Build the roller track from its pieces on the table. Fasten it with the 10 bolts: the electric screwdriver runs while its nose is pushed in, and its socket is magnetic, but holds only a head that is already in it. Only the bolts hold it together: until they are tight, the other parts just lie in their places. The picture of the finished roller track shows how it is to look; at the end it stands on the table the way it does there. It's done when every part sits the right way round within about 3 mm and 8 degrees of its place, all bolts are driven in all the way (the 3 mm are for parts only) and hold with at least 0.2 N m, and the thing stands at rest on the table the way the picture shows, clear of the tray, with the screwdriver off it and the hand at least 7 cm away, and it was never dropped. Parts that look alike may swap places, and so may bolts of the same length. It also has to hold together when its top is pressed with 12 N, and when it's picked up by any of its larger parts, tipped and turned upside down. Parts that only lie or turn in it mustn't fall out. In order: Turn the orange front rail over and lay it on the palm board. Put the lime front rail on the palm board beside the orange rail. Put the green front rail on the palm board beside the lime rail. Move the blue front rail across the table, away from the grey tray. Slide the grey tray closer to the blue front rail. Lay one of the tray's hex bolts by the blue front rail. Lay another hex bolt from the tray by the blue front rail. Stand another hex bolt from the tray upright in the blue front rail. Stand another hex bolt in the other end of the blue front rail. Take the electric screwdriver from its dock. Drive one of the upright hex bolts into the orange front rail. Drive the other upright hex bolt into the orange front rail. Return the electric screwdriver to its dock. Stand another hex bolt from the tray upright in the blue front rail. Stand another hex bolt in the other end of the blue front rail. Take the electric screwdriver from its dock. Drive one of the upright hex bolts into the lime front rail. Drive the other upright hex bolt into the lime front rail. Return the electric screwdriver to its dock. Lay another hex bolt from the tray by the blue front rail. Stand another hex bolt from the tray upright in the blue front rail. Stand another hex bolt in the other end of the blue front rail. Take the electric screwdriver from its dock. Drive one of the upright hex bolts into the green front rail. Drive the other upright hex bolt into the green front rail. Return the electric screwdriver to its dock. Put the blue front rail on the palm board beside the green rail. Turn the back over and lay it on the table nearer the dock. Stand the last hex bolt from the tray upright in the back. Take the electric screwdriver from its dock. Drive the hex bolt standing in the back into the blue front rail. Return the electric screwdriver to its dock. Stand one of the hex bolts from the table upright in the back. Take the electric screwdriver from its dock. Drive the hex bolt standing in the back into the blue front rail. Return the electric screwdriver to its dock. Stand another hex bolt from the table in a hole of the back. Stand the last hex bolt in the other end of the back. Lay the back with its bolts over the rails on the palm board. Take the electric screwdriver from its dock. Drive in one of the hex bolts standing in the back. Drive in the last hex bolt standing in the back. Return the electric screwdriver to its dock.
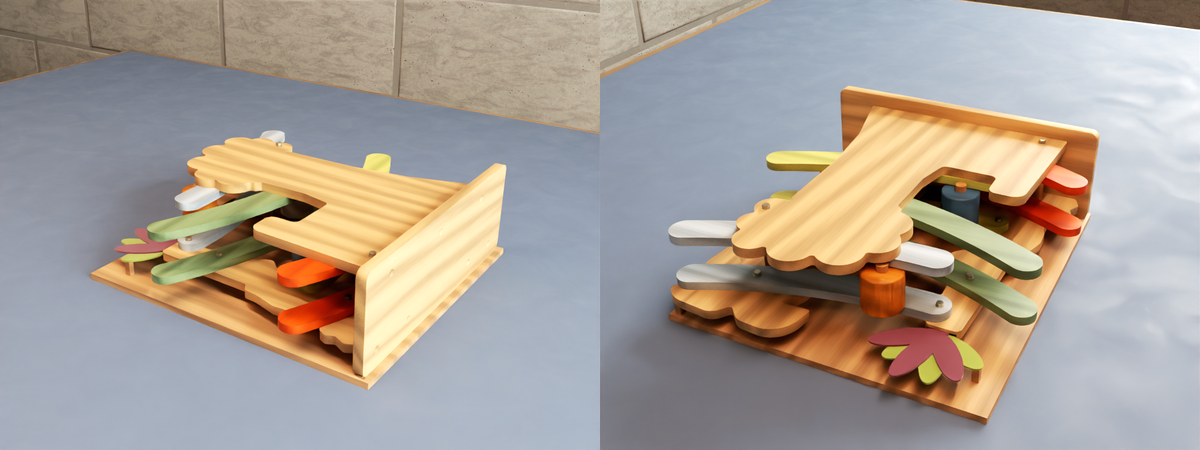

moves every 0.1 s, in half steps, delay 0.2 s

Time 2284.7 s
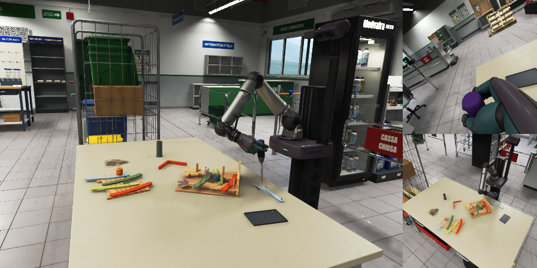C513 R580588581591539513513503401004t515538623i523556624m506557624r490543556l478542551e574509646

hold
hold
hold
hold
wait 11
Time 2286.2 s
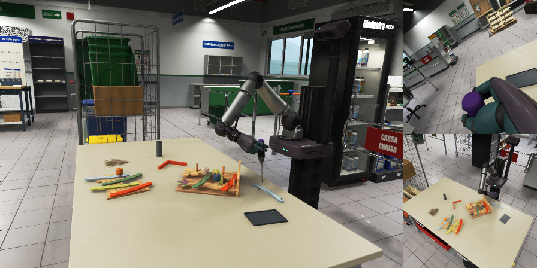C513 R580588581591539513513503401004t515538623i523556624m506557624r490543556l478542551e574509646

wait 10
Rt501507498
hold
hold
hold
hold
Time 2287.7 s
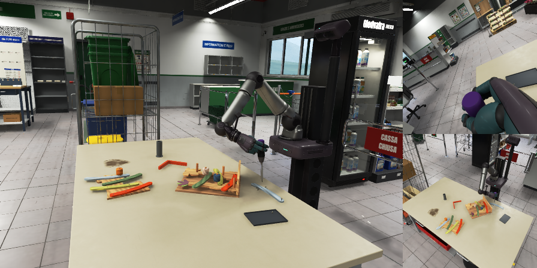C513 R580588581591539513513503401004t515538623i523556624m506557624r490543556l478542551e574509646

Rt500507498
hold
hold
hold
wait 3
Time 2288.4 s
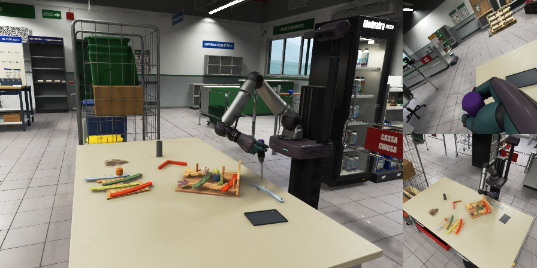C513 R580588581591539513513503401004t515538623i523556624m506557624r490543556l478542551e574509646

hold
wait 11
R501496503
R498490503498502499500
R493482507498504499500
